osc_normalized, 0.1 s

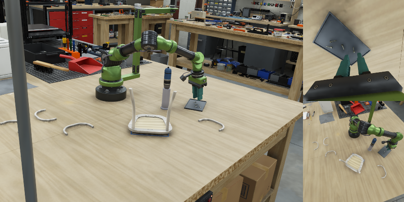R 367 303 37, 4 17 -98, -98 21 0, 25. Camera 1208 -1032 596, -62 70 -36, 73 68 6

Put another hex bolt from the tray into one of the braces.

[-0.003, 0.006, -0.012, 0.000, 0.000, 0.000, 0.64]
